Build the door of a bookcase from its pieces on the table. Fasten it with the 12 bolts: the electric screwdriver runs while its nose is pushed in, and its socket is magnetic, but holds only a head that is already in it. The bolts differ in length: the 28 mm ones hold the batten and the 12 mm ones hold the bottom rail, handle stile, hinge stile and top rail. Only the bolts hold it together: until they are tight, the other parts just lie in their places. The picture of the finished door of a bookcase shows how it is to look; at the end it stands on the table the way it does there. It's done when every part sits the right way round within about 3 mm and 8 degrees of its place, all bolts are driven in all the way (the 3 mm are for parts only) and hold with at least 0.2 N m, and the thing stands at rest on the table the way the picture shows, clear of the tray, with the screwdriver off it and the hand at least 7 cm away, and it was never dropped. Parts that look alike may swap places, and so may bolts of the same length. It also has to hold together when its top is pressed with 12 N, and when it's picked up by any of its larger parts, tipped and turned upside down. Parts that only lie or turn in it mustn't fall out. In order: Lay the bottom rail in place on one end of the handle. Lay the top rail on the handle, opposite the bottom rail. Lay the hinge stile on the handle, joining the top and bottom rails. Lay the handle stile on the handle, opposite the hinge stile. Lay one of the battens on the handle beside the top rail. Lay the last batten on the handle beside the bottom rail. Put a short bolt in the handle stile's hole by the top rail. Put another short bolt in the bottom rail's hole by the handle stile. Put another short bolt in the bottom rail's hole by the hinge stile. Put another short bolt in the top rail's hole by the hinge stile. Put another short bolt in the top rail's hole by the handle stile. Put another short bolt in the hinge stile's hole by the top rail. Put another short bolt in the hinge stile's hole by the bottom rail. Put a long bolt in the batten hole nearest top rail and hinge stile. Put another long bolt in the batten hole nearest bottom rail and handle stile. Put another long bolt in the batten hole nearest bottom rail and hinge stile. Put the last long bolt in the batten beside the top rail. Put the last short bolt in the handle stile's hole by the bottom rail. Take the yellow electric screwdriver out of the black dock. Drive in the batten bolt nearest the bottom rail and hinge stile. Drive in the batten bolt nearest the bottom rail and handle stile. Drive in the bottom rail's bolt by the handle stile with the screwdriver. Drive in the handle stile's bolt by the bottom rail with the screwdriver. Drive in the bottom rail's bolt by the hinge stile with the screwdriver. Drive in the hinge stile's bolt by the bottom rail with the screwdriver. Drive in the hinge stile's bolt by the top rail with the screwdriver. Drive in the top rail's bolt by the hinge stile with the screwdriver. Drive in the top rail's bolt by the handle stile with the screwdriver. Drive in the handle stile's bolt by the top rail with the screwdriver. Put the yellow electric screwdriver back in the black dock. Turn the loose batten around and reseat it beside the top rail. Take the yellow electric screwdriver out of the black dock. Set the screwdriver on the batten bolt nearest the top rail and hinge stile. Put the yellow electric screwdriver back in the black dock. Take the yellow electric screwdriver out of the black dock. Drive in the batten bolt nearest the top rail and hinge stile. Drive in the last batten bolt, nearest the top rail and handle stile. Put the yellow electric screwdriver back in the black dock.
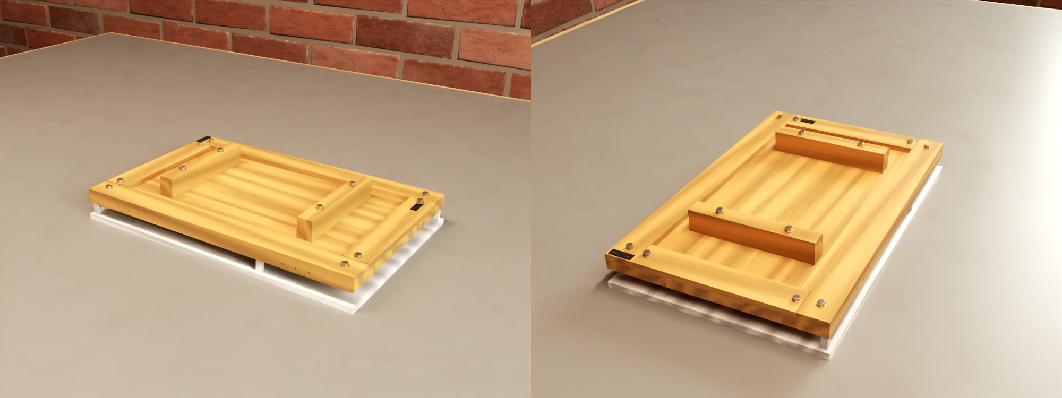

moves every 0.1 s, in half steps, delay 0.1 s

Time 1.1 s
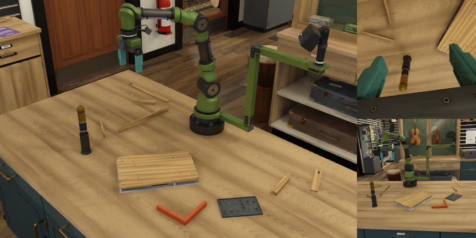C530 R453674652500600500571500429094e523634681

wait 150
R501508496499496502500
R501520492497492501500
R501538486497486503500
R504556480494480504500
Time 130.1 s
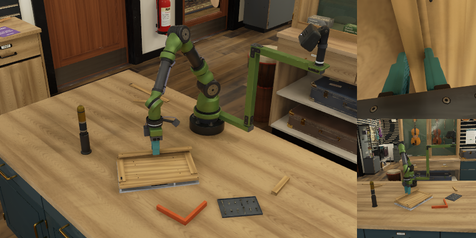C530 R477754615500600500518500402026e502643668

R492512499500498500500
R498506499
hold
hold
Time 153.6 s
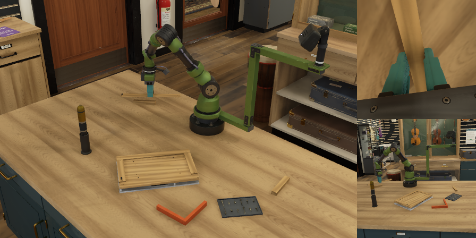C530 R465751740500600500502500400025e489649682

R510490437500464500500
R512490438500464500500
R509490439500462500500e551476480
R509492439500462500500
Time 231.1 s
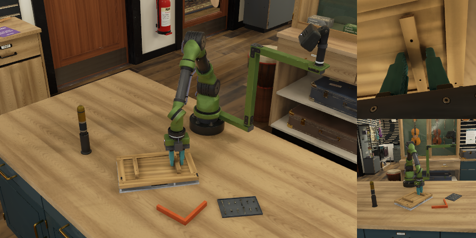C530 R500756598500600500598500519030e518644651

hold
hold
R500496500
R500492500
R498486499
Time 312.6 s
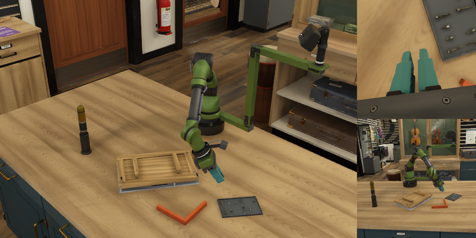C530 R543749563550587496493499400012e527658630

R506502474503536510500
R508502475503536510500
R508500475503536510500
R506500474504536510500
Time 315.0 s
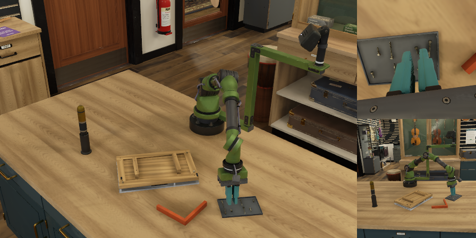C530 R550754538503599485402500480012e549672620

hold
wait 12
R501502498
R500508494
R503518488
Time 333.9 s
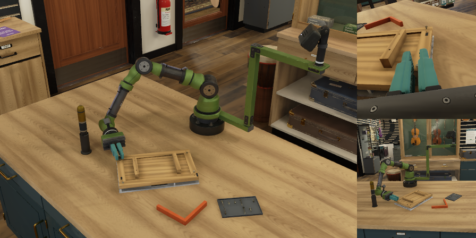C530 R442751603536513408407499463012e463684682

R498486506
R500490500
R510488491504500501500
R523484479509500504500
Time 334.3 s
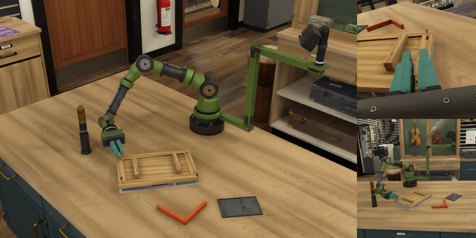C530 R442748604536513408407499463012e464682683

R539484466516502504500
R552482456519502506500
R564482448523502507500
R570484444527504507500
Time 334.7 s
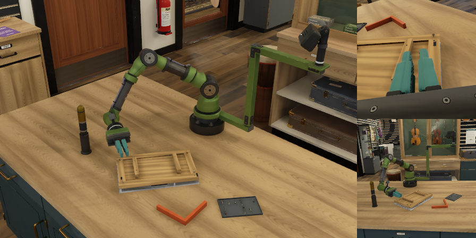C530 R450745597535524409407499464012e470671678

R574486444527504507500
R577486447527504507500
R579488448527504507500
R580492450527504507500
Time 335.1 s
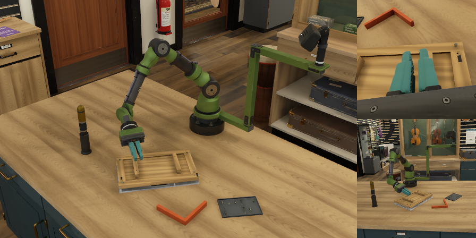C530 R466741585531543415406502467012e483657668

R581496453527502507500
R583500454527502507500
R584502456528504505500
R585500459528504505500
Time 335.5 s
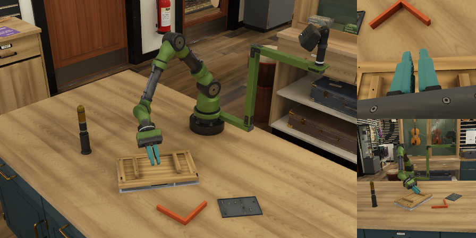C530 R483741574526561425405503470012e498648660

R588500464528504505500
R589500467528504505500
R590502469526504504500
R591504472526504504500
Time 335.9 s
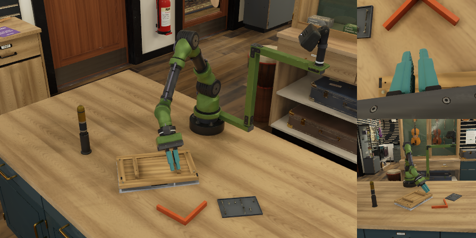C530 R502741566522576439404506473012e513644653

R591506472528504505500
R593506473529504503500
R595506478527504502500
R595508482527504502500
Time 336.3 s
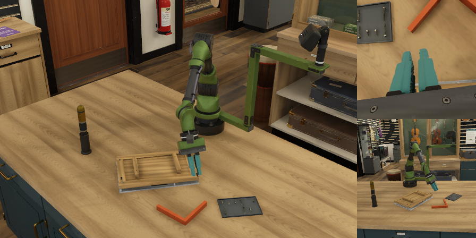C530 R522742560518588456403508477012e528645646

R597512485527504502500
R597514485527504502500
R595518488527504502500e542534461
R594520490527504502500e525540458
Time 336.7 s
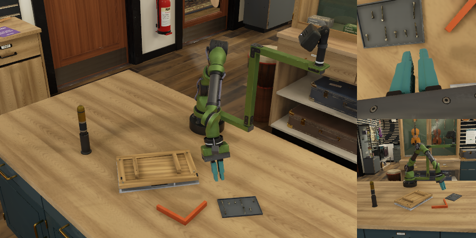C530 R542744556515595474402510481012e542650638

R595522493527504502500e522544457
R592522496525504501500e523548458
R575524496522504500500e516548461
R556526494515502500500
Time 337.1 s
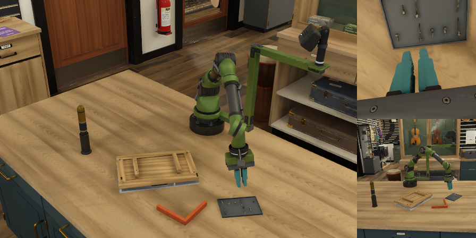C530 R562749555513599493402512486012e547660629

R535528494509502499500
R521524496504500500500
R508514497
hold
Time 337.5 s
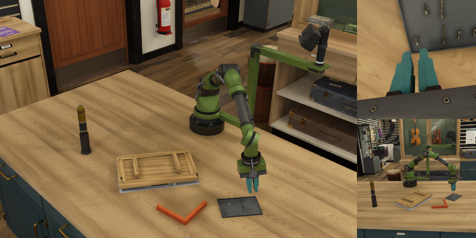C530 R571754554512599502401513489012e551667623

hold
hold
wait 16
R500506494
R501512486500502500500
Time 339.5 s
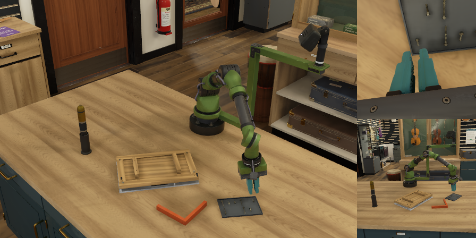C530 R571755553513599501401513489012e551668623

R502522479500504500500
R502528473500504500500
R503530477500504500500
R501526487
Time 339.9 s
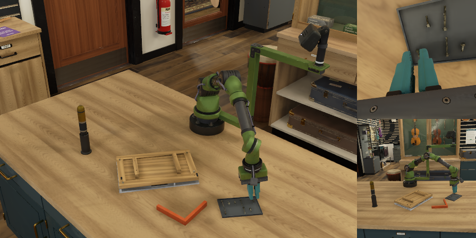C530 R572759549513599501401513491012e551674620

R502518494
R501514498
hold
R500502500
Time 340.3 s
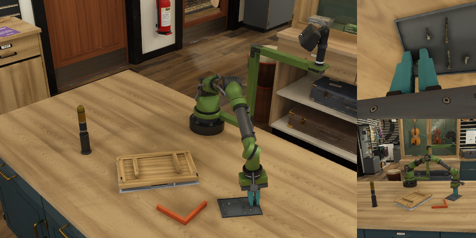C530 R572763547513599501401513492012e552677618

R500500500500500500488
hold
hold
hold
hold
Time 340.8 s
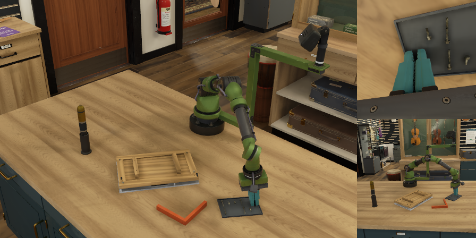C530 R572763547513599501401513492006e552677618

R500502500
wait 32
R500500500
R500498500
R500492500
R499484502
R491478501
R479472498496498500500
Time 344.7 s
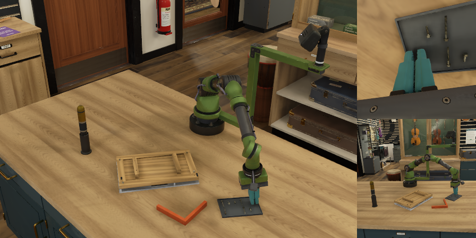C530 R572761548513599501401513492006e552676618

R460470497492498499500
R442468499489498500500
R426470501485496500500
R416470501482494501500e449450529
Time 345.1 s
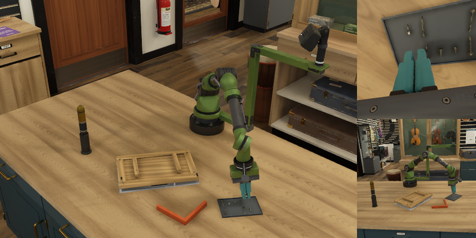C530 R562755547513599495401512489006e547670621

R409470500482494501500
R406472503480494501500
R405478505481496499500
R406482508481496499500
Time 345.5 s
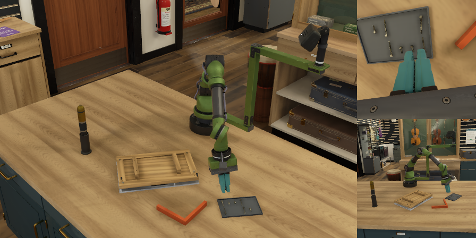C530 R542749548513597481402510483006e537659628

R407484512481494499500
R406486514481494499500
R406488514481494499500
R407488517481496499500
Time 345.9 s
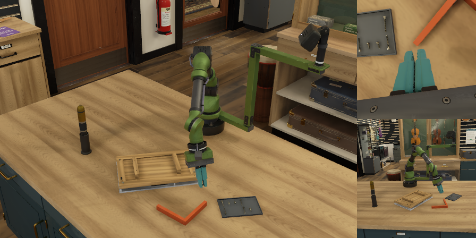C530 R522745550515593468403508478006e525653635

R408490521479496498500
R409490522479494498500
R410492525479494498500
R410494526480494496500
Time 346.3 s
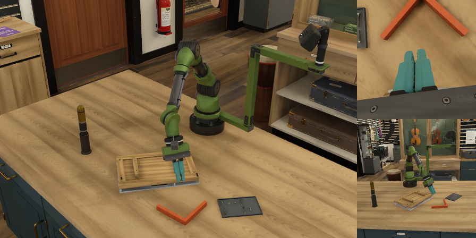C530 R502743555518587454404505473006e512651643

R409496528480494496500e423512547
R410500531480494496500
R412504532480494496500
R415508535480494496500
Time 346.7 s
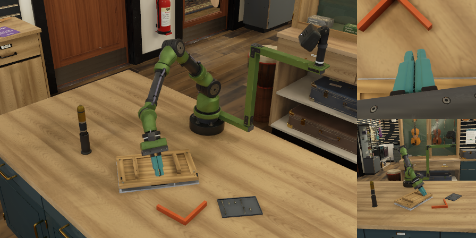C530 R483743561522579443405503469006e496653653

R416512538480496496500
R419514536480496496500
R426512533482494497500
R441510530486496497500
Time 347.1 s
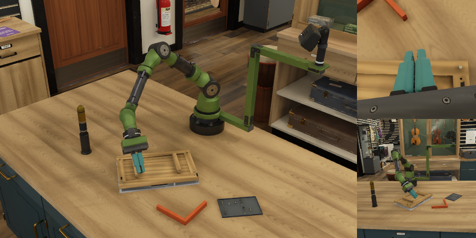C530 R465745569526569432406501465006e482660663

R459508522490498498500
R481504510
R495502502
Re497504503
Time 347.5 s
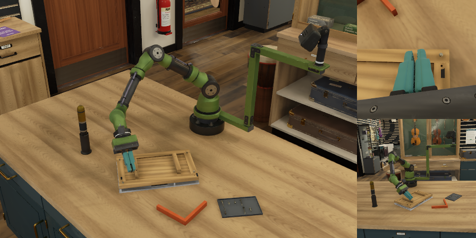C530 R458746573528564429407500463006e475666669

hold
hold
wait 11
R495500496
R488502493
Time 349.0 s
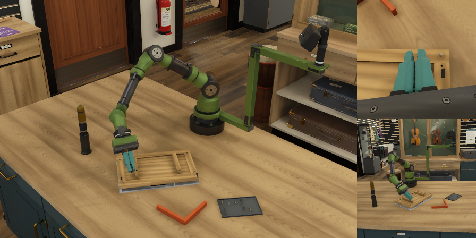C530 R458746573528564429407500463006e475666669

R478506491
R468508487
R467512485
R473518487
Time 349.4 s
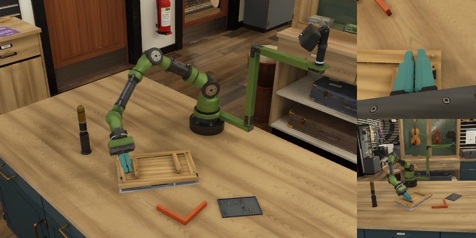C530 R453747571528564429407500463006e473669667

R481518493
R489518496
R496514499
R498508499
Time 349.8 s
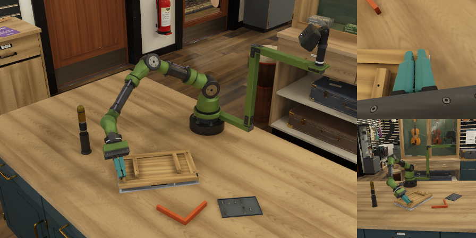C530 R449751569528564429407500463006e471674664

R500504500
hold
hold
hold
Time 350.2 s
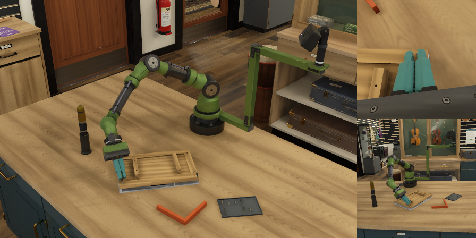C530 R449752569528564429407500463006e471674664

hold
hold
hold
hold
R501502498
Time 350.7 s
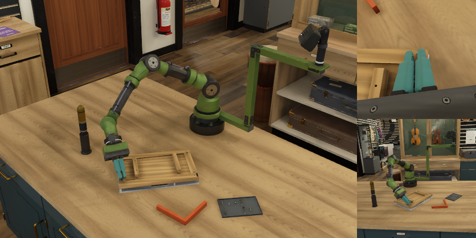C530 R449752569528564429407500463006e471674664

R501502496
hold
R503504497
R503504497
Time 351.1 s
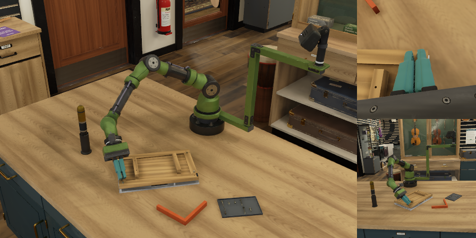C530 R449752568528564429407500463006e471675664

R501502496
R501500496498500499500
hold
hold
